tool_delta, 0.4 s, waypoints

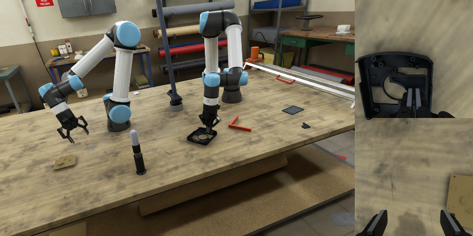R -564 569 1019, 39 90 -17, -84 27 -47, 73. L 116 624 1091, -9 100 -1, 81 7 -58, 2. Camera 684, -4 45 89, 100 9 0

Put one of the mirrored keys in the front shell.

R460600509462507508500 L500500500500500500498
